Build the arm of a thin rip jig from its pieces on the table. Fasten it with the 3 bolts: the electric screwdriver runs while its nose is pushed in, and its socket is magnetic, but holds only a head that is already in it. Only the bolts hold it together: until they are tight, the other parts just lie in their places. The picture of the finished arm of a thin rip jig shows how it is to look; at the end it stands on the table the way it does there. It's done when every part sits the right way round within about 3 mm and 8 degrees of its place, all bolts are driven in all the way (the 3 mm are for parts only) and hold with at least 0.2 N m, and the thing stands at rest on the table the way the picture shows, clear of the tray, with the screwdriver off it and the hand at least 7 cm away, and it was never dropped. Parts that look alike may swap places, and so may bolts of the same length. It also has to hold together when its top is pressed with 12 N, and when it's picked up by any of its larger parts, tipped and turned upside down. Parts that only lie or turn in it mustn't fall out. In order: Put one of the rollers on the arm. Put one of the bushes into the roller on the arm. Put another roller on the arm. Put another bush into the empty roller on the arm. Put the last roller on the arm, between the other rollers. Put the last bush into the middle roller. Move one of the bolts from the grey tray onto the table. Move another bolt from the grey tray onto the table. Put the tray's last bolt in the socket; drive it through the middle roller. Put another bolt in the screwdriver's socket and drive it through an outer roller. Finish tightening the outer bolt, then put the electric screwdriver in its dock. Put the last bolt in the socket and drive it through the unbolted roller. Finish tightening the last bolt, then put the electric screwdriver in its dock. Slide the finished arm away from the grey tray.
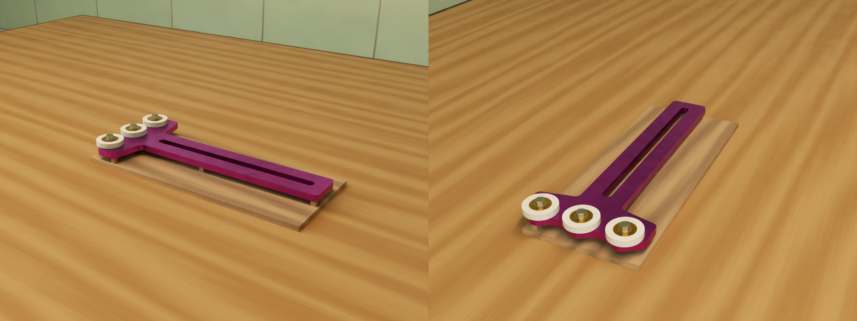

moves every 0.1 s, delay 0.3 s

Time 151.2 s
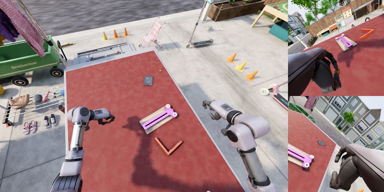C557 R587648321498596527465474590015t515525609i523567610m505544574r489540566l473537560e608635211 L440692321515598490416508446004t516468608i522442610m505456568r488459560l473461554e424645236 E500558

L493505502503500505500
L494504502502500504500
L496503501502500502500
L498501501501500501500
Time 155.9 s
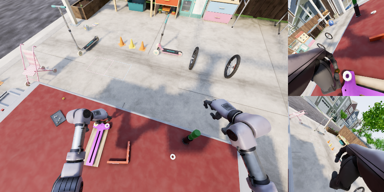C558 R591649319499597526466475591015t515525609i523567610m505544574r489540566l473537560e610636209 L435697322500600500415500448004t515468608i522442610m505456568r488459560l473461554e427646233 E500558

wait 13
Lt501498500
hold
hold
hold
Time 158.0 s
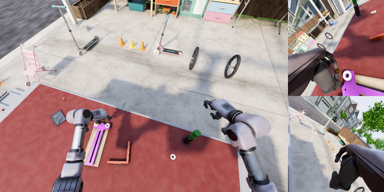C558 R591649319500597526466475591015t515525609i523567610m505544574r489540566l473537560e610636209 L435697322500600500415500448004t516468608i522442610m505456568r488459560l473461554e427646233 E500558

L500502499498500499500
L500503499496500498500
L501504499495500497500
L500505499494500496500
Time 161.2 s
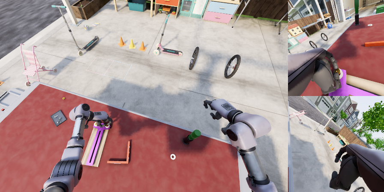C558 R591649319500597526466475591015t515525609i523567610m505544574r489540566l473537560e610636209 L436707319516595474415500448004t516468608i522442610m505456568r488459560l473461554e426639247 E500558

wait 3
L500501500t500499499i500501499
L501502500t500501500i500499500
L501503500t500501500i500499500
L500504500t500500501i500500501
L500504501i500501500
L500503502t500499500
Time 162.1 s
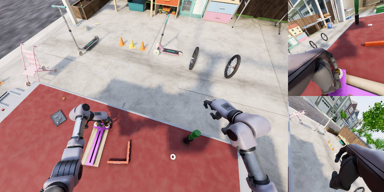C558 R591649319500597526466475591015t515525609i523567610m505544574r489540566l473537560e610636209 L436707319516595474415500448004t516468608i522442609m505456568r488459560l473461554e426639247 E500558

L499501502501500501500
L499500501502500502500
L500501500504500503500
L501501499506500504500
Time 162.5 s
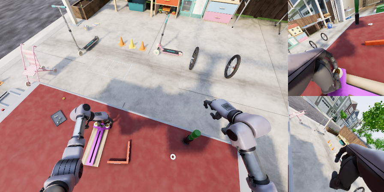C558 R591649319500597526466475591015t515525609i523567610m505544574r489540566l473537560e610636209 L436709319516595474415500448004t516469609i522442610m505456568r488459560l473461554e427638249 E500558

L501500499507500504500
L500500499507500504500
L500500499507500504500t500499499
L501500500507500504500
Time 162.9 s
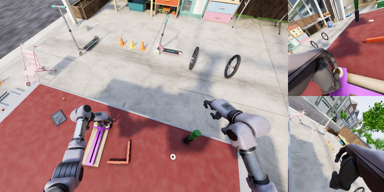C558 R591649319500597526466475591015t515525609i523567610m505544574r489540566l473537560e610636209 L436709320512597480415500448004t516469608i522442610m505456568r488459560l473461554e427641245 E500558

L500501499507500504500
L500501499507500504500
L500500499506500504500
L501500499504500503500
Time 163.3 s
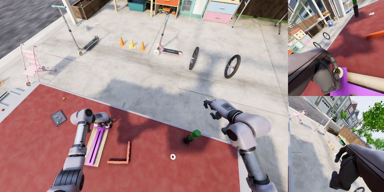C558 R591649319500597526466475591015t515525609i523567610m505544574r489540566l473537560e610636209 L436709320506599491415500448004t515468608i522442610m505456568r488459560l473461554e428644238 E500558

L501500499503500501500
L501500499t501500500
L500500499500500500500t500500501
Li500499500
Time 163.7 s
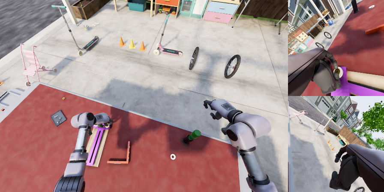C558 R591649319500597526466475591015t515525609i523567610m505544574r489540566l473537560e610636210 L436709320500600499415500448003t516468608i522442610m505456568r488459560l473461554e429647233 E500558

Lm500500501r500500501l500500501
Lt500499500m500500502r500501502l500501502
Li500499500m500500504r500501504l500501503
hold
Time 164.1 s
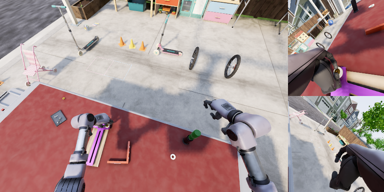C558 R591649319500597526466475591015t515525609i523567610m505544574r489540566l473537560e610636209 L436709319500600500415500448003t516468608i522442610m505456568r488459560l473461554e429647232 E500558

Lt500499500
hold
Lt500503500i500497500
Lt500504500i501496500
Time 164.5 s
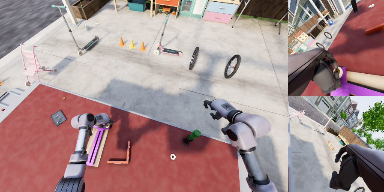C558 R591649319500597526466475591015t515525609i523567610m505544574r489540566l473537560e610636209 L436709319500600500415500448003t516467608i522441610m505457571r489460563l473462557e429647232 E500558

hold
Lm500500501r500500501l500500501
Lm500500502r500500502l500501502
hold
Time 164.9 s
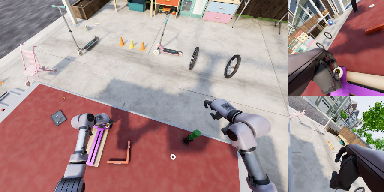C558 R591649319500597526466475591015t515525609i523567610m505544574r489540566l473537560e610636209 L436709319500600500415500448008t516470608i522437610m505456572r489460564l473462557e429647232 E500558

hold
Lm500500501r500500501
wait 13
L500499500
L500497500
L498495501
L496494501
L494493502
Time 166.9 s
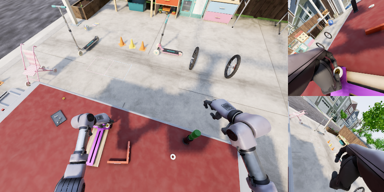C558 R591649319500597526466475591015t515525609i523567610m505544574r489540566l473537560e610636209 L436709319500600500415500448009t516471608i522437610m505457574r489460566l473463559e429647232 E500558

L494494503
L495496502
L498499501
hold
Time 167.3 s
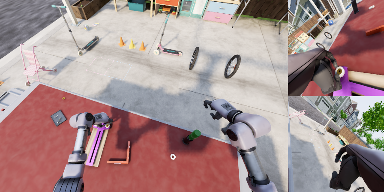C558 R591649319500597526466475591015t515525609i523567610m505544574r489540566l473537560e610636209 L434707320500600500415500448009t516471608i522437610m505457574r489460566l473463559e428647232 E500558

hold
hold
hold
hold
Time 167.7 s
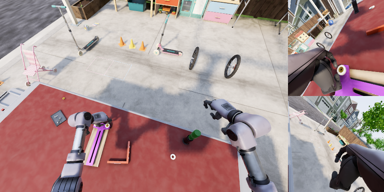C558 R591649319500597526466475591015t515525609i523567610m505544574r489540566l473537560e610636209 L433706320500600500415500448009t516471608i522437610m505457574r489460566l473463559e427646233 E500558

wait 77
Rt500498500i500502500
Rt500495500i501506500 L500498500
Rt500493500i501508500 L500496500
L499492500500499500500
L498488499500498500500
L496483499501496499500
R500500501 L493477499502494499500
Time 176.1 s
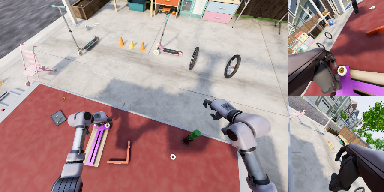C558 R591649319500597526466475591024t515520609i523574610m505544574r489540566l473537560e610636209 L433705320500600500415500448009t516471608i522437610m505457574r489460566l473463559e427647232 E500558

L490471499503492499500
L488465499504490499500
L485462499505487498500
L483459499506485498500
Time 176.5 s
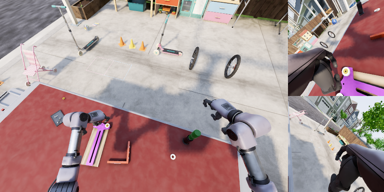C558 R591649320500597526466475591027t515518609i523575610m505544574r489540566l473537560e610636210 L431696320501600503419502442009t516471608i522437610m505457574r489460566l473463559e424647229 E500558

L483458499506485498500
L483458499506484497500
L483459499506484497500
L483460499506485498500
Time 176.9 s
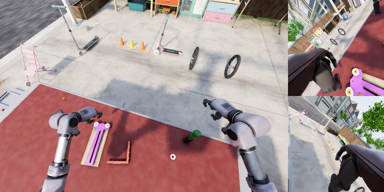C558 R591649320499597526466475591027t515518609i523575610m505544574r489540566l473537560e610636210 L424678320502599511432509427009t516471608i522437610m505457574r489460566l473463559e414646221 E500558

L485465499505486498500
L487470499504488498500
L489475499504490499500
L491481500503493499500
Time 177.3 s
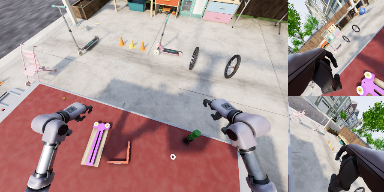C558 R591649320499597526466475591027t515518609i523575610m505544574r489540566l473537560e610636210 L417660320502598520451519415009t516471608i522437610m505457574r489460566l473463559e402641214 E500558

L495487500502495499500
L497492500501497500500
L499496500
hold
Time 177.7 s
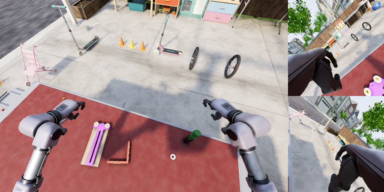C558 R591649320499597526466475591027t515518609i523575610m505544574r489540566l473537560e610636210 L413650320501597525464524410009t516471608i522437610m505457574r489460566l473463559e394637210 E500558

hold
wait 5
B495507500
B488517500
B484524500
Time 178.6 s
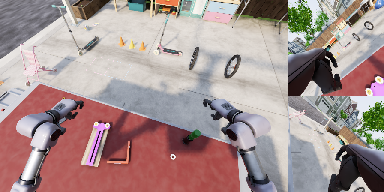C558 R591649320500597526466475591027t515518609i523575610m505544574r489540566l473537560e610636210 L412649320500597526465524409009t516471608i522437610m505457574r489460566l473463559e393636210 E500558

B485522500
B492512500
hold
hold
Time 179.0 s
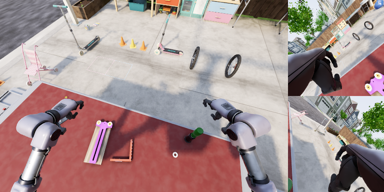C559 R588649321499597526466475591027t515518609i523575610m505544574r489540566l473537560e607636211 L409649321500597526465524409009t516471608i522437610m505457574r489460566l473463559e390636212 E500558

hold
R499501499
hold
hold
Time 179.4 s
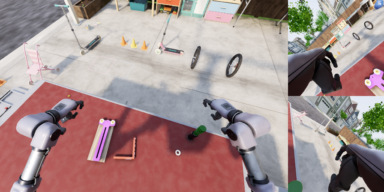C558 R591648323499597526465475590027t515518609i523575610m505544574r489540566l473537560e611636214 L412648321500597526467524409009t516471608i522437610m505457574r489460566l473463559e394636211 E500558

hold
hold
hold
hold
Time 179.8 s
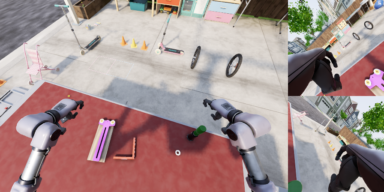C558 R591649323499597526465475590027t515518609i523575610m505544574r489540566l473537560e611636213 L412648321500597526467524409009t516471608i522437610m505457574r489460566l473463559e394636211 E500558

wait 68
R498500500
R495500499499499500500
R489499498498498500500
R482499497497497499500
R474498497497496499500
R466497496496495499500
